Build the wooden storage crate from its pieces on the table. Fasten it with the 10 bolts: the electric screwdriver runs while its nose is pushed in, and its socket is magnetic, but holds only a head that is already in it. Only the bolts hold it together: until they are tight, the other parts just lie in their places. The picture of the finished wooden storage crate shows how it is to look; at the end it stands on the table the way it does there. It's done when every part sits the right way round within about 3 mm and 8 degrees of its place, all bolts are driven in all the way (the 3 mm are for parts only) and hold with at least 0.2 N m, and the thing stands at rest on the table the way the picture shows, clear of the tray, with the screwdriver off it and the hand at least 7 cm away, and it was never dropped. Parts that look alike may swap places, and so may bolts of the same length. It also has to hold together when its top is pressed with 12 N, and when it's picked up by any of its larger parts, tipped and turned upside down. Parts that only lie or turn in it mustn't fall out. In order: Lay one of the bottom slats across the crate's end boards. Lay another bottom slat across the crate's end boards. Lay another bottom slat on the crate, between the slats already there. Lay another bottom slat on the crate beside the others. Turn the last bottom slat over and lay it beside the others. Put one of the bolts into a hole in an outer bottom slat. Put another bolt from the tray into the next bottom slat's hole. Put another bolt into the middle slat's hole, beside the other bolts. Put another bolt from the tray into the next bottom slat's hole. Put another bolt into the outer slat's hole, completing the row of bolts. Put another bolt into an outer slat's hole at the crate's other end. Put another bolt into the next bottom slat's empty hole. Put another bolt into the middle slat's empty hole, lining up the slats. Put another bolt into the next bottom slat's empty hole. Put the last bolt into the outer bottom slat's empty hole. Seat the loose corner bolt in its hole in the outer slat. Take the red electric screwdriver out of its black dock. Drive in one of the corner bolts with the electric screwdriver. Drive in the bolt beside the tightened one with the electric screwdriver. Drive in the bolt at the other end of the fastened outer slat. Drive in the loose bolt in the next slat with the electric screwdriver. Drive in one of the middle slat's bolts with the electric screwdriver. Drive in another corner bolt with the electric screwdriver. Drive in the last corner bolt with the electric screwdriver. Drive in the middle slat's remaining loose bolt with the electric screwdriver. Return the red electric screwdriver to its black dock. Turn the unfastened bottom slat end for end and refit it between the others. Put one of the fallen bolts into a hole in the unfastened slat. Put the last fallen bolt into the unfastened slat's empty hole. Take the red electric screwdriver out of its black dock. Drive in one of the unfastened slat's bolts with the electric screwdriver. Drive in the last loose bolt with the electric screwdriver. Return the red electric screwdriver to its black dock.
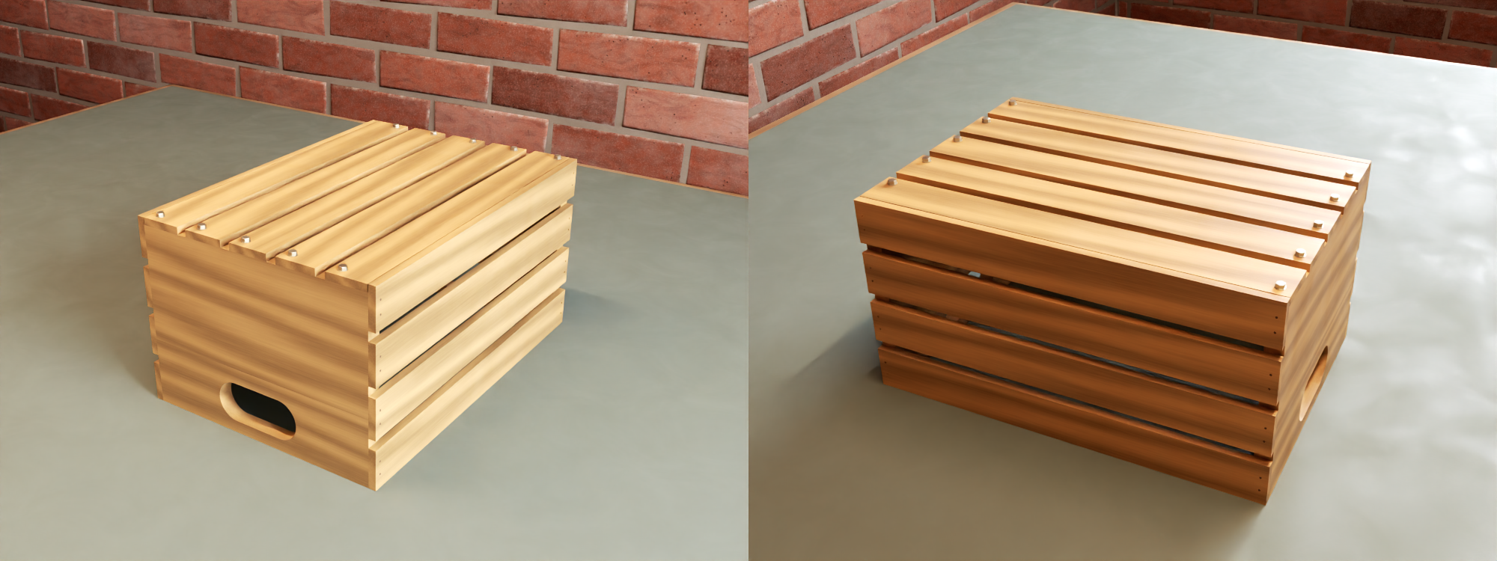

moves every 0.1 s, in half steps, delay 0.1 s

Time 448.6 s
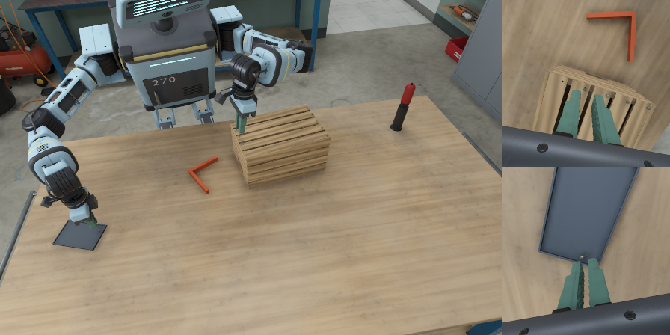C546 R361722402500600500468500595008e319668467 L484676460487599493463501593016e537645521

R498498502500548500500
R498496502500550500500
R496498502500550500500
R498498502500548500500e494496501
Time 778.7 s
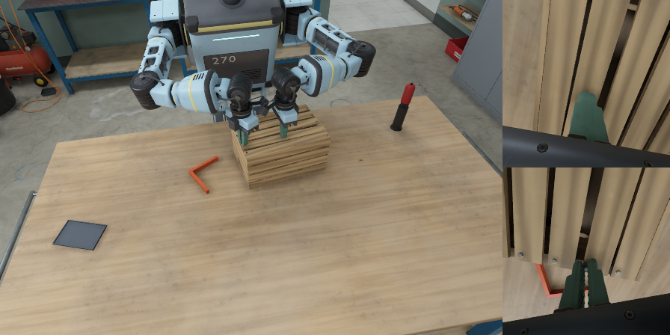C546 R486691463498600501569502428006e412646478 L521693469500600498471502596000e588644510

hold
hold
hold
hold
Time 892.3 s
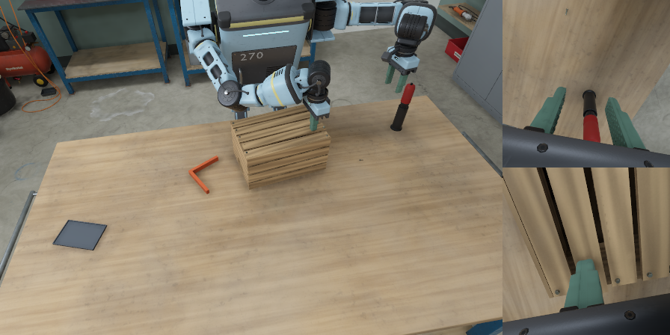C546 R548692477501600500469501595000e479667497 L622670504500600499471501596052e651633573

hold
hold
hold
hold
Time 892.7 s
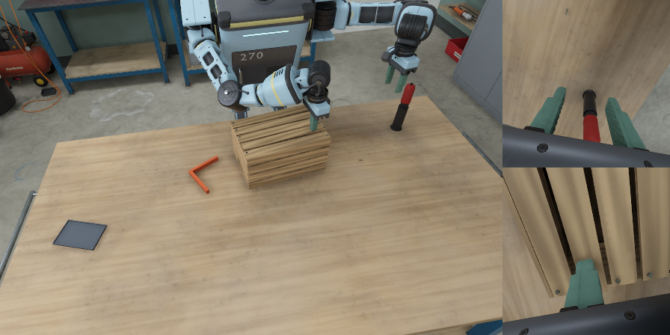C546 R548692477501600500469501595000e480667497 L622670504500600499471501596052e651633573

hold
hold
R496506496
R494504497e493492493
R494500499
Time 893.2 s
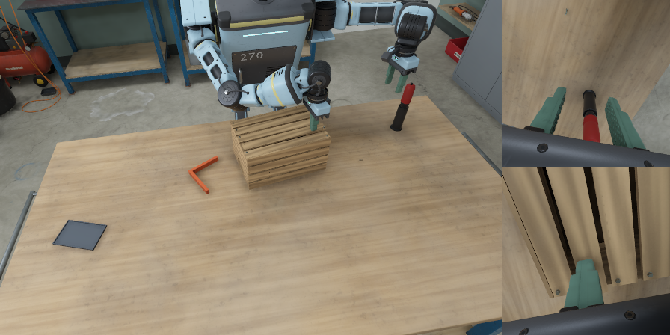C546 R548692477501600500469501595000e480666497 L622670504500600499471501596052e651633573

R496496498e495486491
R500492500
R500490500500500500540e497482490
R503490506500500502540
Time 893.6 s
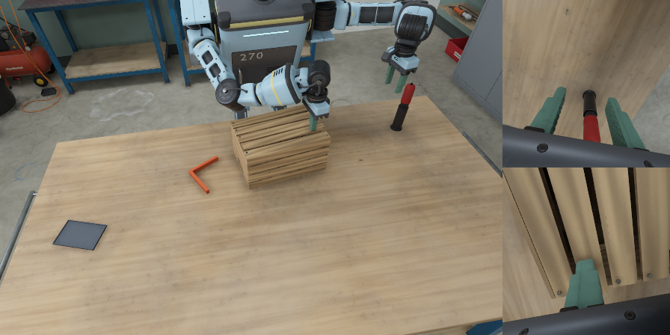C546 R548691477500600500469500595000e478664495 L622670504500600499471501596052e651633573

R505490507500500502540e503482494
R505494507500500502531
hold
hold
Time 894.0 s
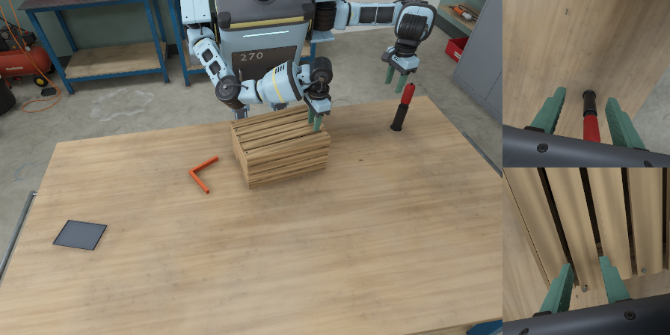C546 R548689478499600500469500595042e479661493 L622670504500600499471501596052e652633573

hold
hold
hold
hold
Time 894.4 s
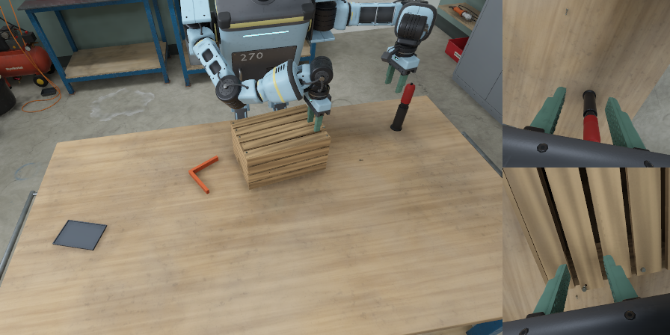C546 R548689478499600500469500595044e479660494 L622670504500600499471501596052e652633573

hold
hold
hold
hold
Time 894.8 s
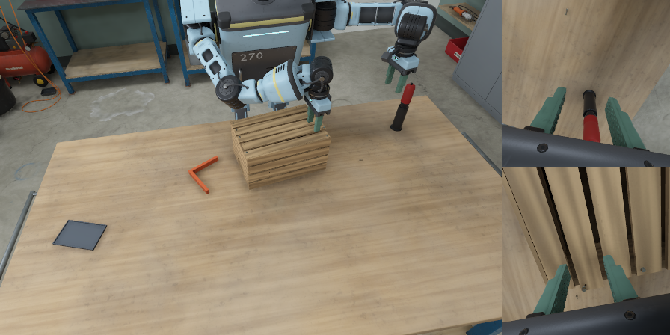C546 R548689478499600500469500595044e479660494 L622670504500600499471501596052e652633573

Re491480489
Re482460480
Re481454478
Re484452480
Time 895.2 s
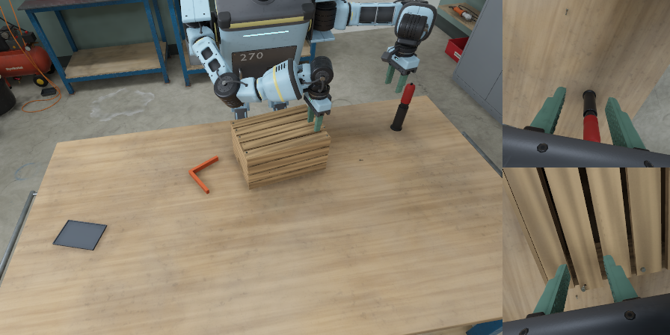C546 R549689478499600500469500595044e477656491 L622670504500600499471501596052e651633573

Re486450484
Re488450487
Re493464493
hold
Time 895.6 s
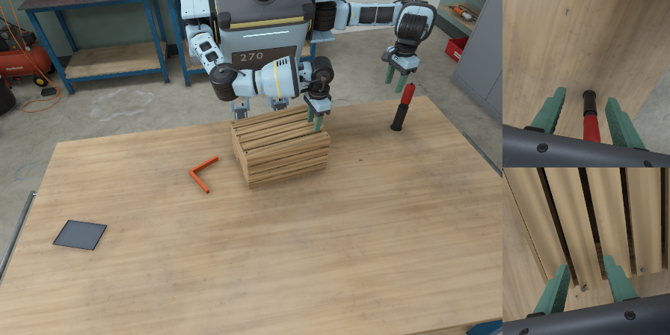C546 R549689478498600500469500595044e474645488 L622670504500600499471501596052e652634573

hold
hold
hold
hold
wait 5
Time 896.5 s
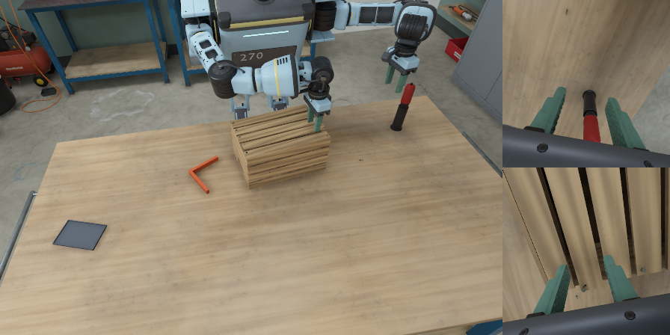C546 R548689478499600500469500595044e474644487 L622670504500600499471501596052e652633573

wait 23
R500504500500500500503
R500512498500500498500
R500516498500500498495
R500512500
R502508500
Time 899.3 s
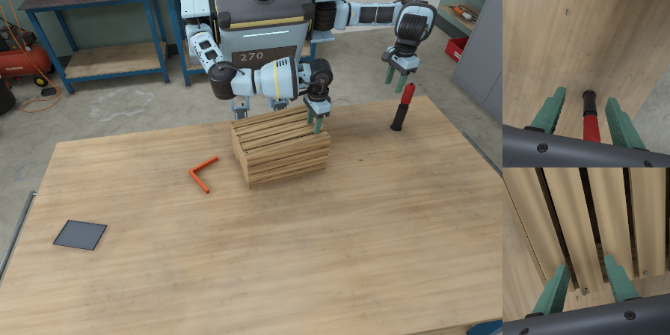C546 R548691478499600500469500595042e473645487 L622670504500600499471501596052e652633573

hold
R500502502
R500502502
hold
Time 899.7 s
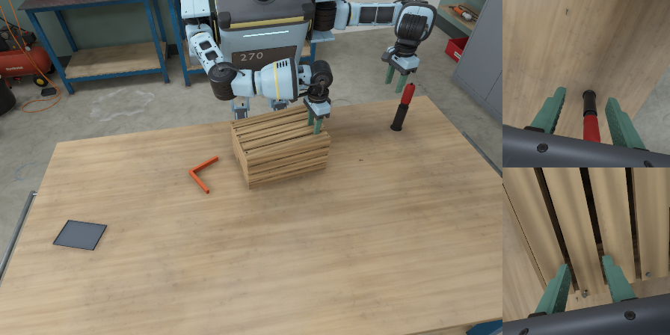C546 R549692478500600500469500595042e473645487 L622670504500600499471501596052e652633573

hold
hold
hold
hold
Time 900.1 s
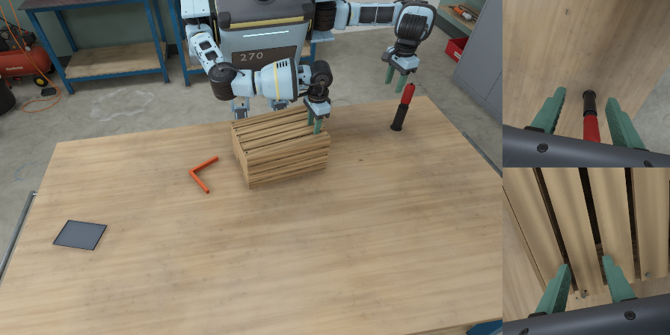C546 R549693478500600500469500595042e473646487 L622670504500600499471501596052e652633573

hold
R500502500500500500460
R500502500500500500460
R500500500500500500460
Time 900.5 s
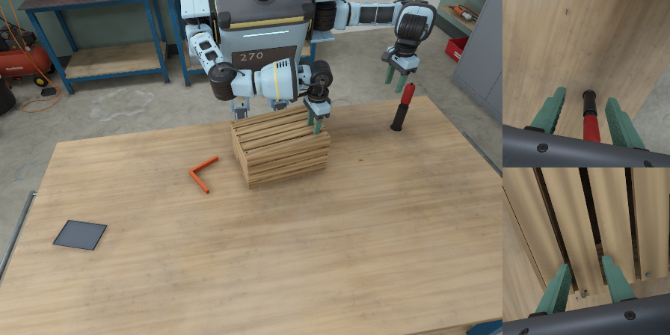C546 R549693478500600499470500595034e473646487 L622670504500600499471501596052e652633573

hold
hold
hold
hold
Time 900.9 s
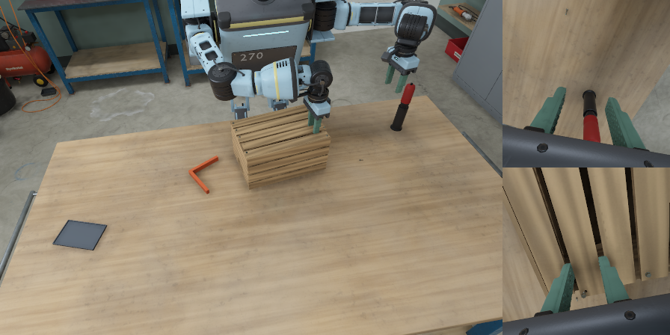C546 R549693478500600499469500595033e473646487 L622670504500600499471501596052e652633573

hold
hold
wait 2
R500498498
R500496498498500502500
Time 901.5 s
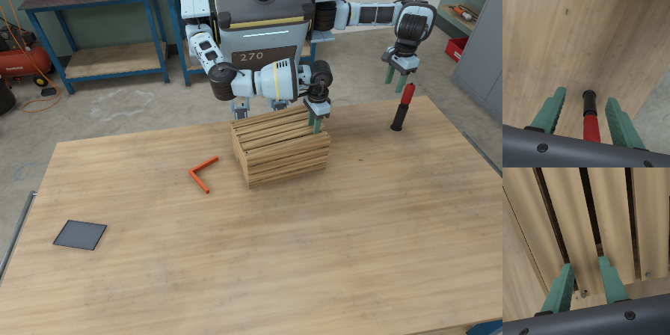C546 R549693478500600500469500595033e473646487 L622670504500600499471501596052e652633573

R500494500
R498494500
R496496498
R494500497
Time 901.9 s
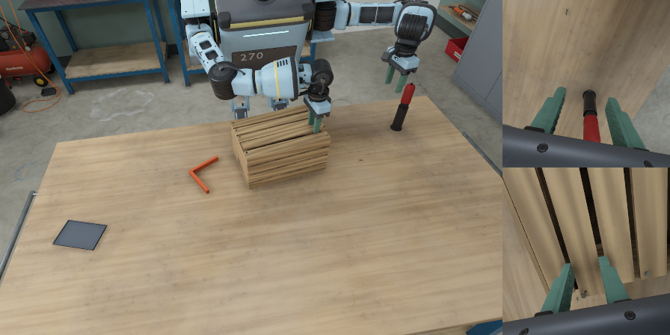C546 R549692478499600499469501595033e474645488 L622670504500600499471501596052e652633573

R494500499
R496500498
hold
hold
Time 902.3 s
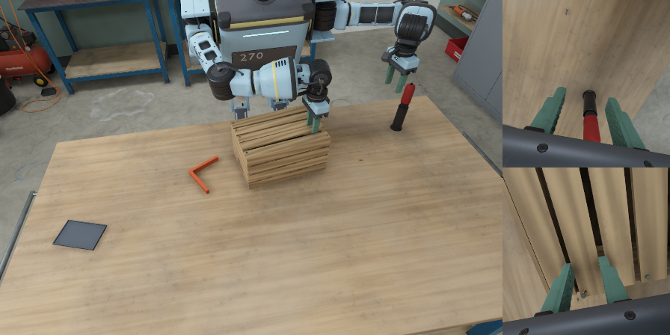C546 R547691477499600499469501595033e472645487 L622670504500600499471501596052e652633573

hold
hold
hold
hold
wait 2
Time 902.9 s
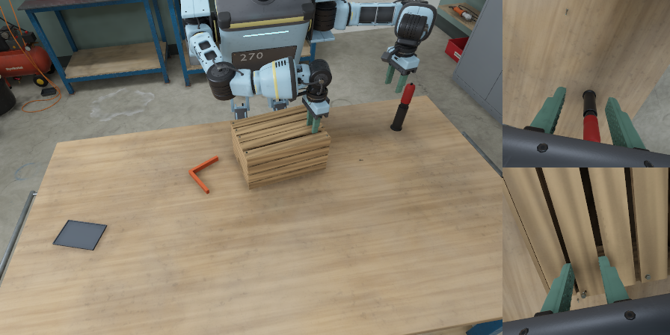C546 R547691477499600499469501595033e472645487 L622670504500600499471501596052e652633573

hold
hold
hold
hold
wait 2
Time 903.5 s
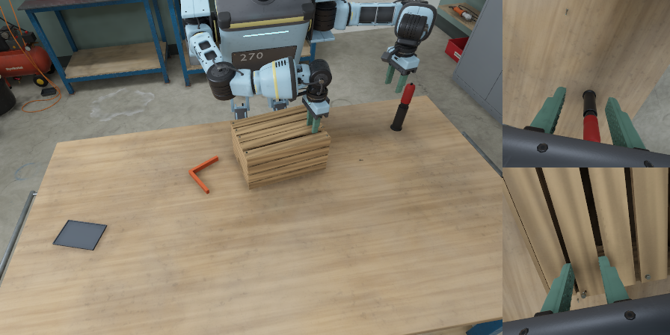C546 R547691477499600499469501595033e472645487 L622670504500600499471501596052e652633573

hold
hold
hold
hold
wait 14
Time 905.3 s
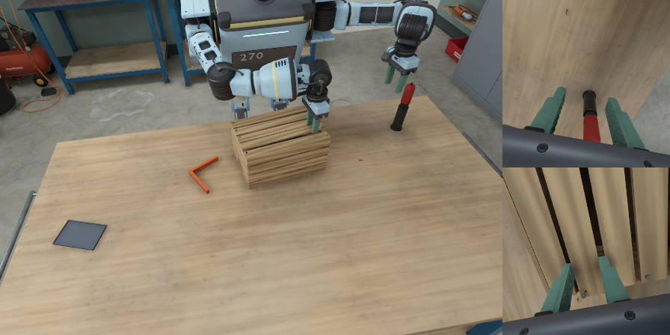C546 R547691477499600499469501595033e472645487 L622670504500600499471501596052e652633573

hold
hold
hold
hold
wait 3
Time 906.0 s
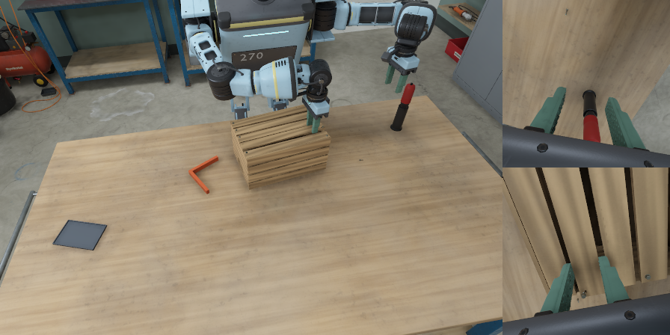C546 R547691477499600499469501595033e472645487 L622670504500600499471501596052e652633573

hold
hold
hold
hold
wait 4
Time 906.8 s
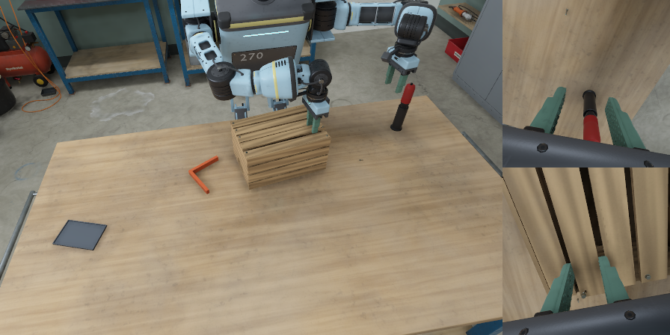C546 R547691477499600499469501595033e472645487 L622670504500600499471501596052e652633573

hold
hold
hold
hold
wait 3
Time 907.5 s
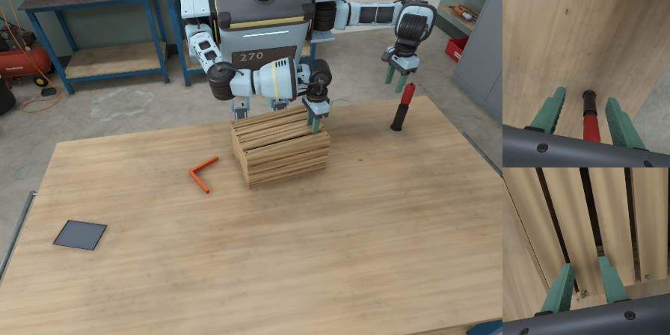C546 R547691477499600499469501595033e472645487 L622670504500600499471501596052e652633573

hold
hold
R500500500502500500500
R500498500502500498500
R500500500
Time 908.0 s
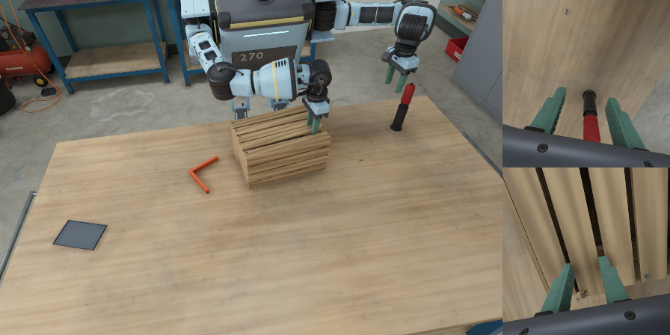C546 R547691477499600500469500595033e472645487 L622670504500600499471501596052e652633573

R500502500
R500504500
hold
R500502502
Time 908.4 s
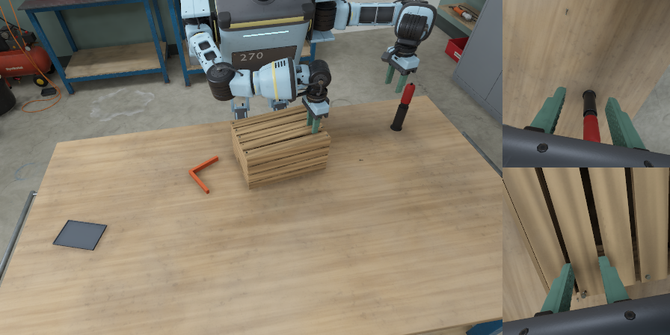C546 R547692477500600500469500595033e472645487 L622670504500600499471501596052e652633573

R500502502
R498502500
R500502500
R500502500
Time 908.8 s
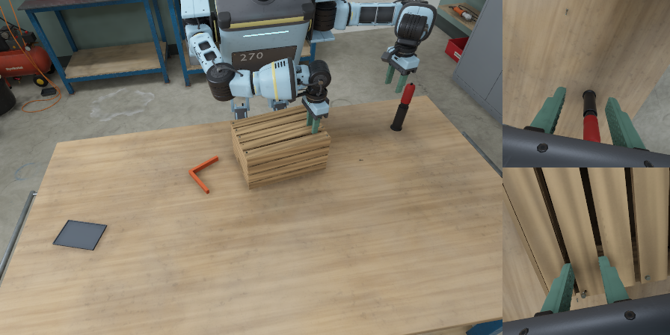C546 R547692477500600500469500595033e472646487 L622670504500600499471501596052e652633573

hold
hold
hold
hold
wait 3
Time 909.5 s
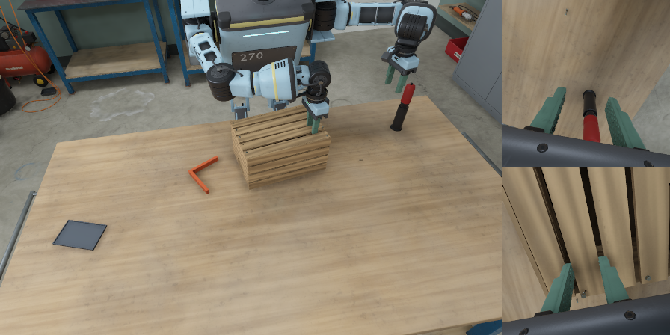C546 R547692477500600500469500595033e472646487 L622670504500600499471501596052e652633573

hold
hold
hold
hold
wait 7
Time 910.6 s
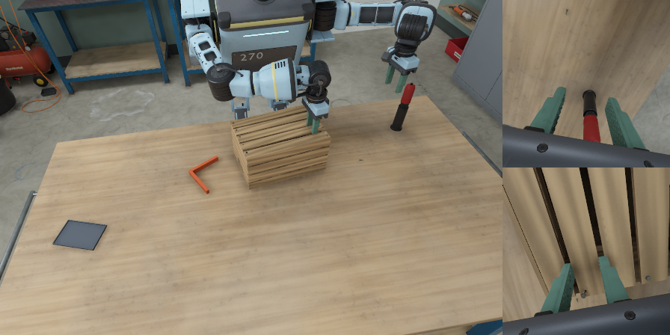C546 R547692477500600500469500595033e472646487 L622670504500600499471501596052e652633573

hold
hold
hold
hold
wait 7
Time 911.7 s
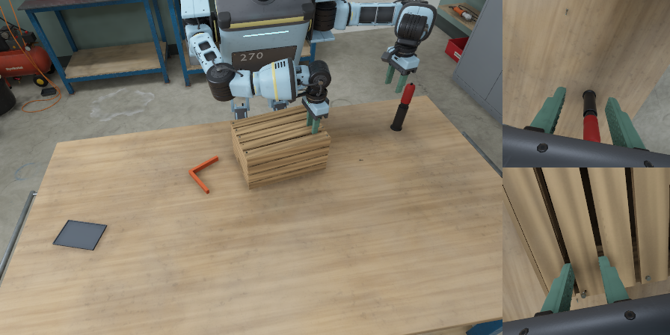C546 R547692477500600500469500595033e472646487 L622670504500600499471501596052e652633573

hold
hold
hold
hold
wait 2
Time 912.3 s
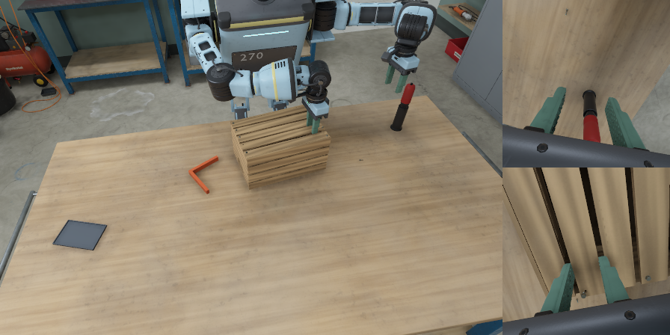C546 R547692477500600500469500595033e472646487 L622670504500600499471501596052e652633573

hold
hold
hold
hold
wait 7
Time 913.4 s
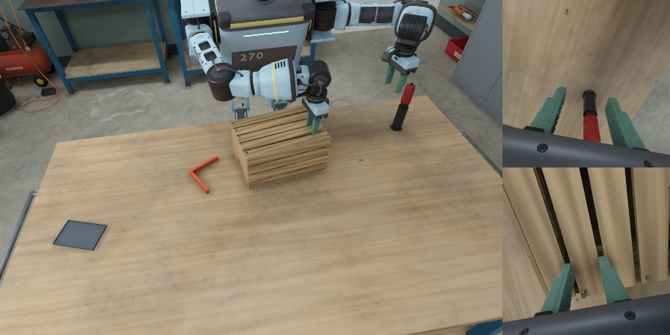C546 R547692477500600500469500595033e472646487 L622670504500600499471501596052e652633573

hold
hold
hold
hold
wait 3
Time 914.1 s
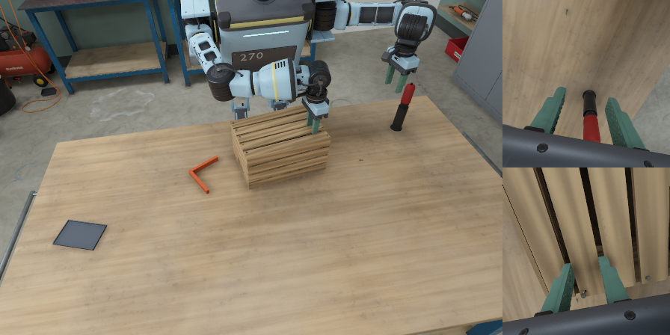C546 R547692477500600500469500595033e472646487 L622670504500600499471501596052e652633573

hold
hold
hold
hold
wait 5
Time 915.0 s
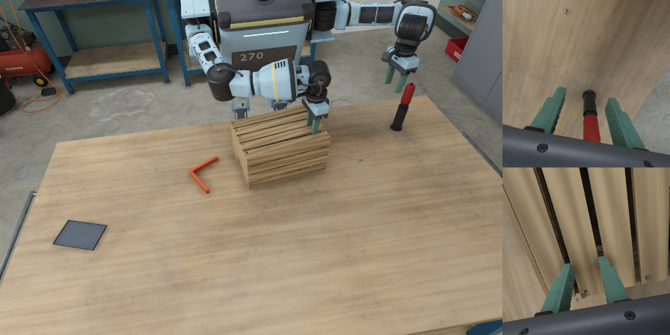C546 R547692477500600500469500595033e472646487 L622670504500600499471501596052e652633573

hold
hold
hold
hold
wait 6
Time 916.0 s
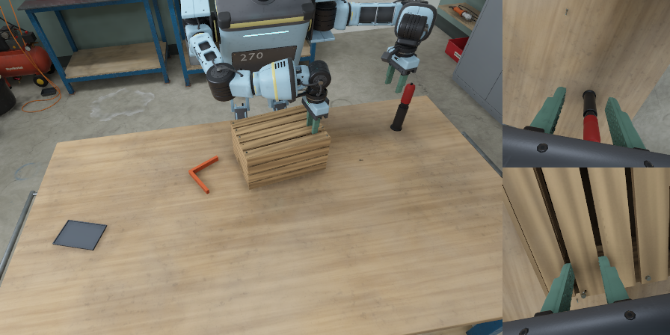C546 R547692477500600500469500595033e472646487 L622670504500600499471501596052e652633573

hold
hold
hold
hold
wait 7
